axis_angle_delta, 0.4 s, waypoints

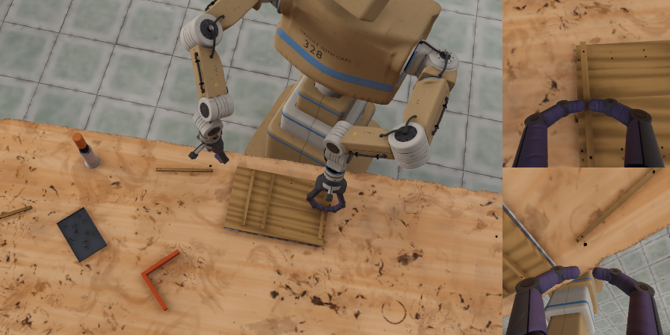R 475 -193 64, -3 1 -100, -24 -97 0, 16, tips 0 -17 130, 0 16 130. L 452 195 41, 45 16 -88, 33 -94 0, 4, tips 0 11 130, 0 -9 129. Base. Camera 1039 240 1742, -33 -17 -93, -51 86 2

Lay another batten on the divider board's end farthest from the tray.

right position: 0.0 0.0 0.0; rotation: -0.99 0.10 -0.01 0.1; gripper: 1.7; thumb: 0.0 0.0 0.0; index: 0.0 0.0 0.0
left position: -0.5 0.9 -0.8; rotation: -0.34 0.91 -0.23 2.7; gripper: 0.0; thumb: 0.0 -0.3 -0.2; index: 0.0 0.4 -0.2
base: 0.0 0.0 0.0
